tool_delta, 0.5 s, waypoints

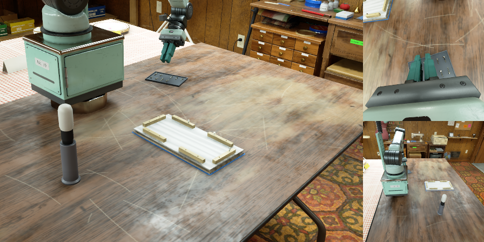R -37 564 1618, -26 70 -66, -87 13 47, 11. Camera 655, 2 46 89, 100 -5 0

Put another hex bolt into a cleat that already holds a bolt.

R446518525501509480500
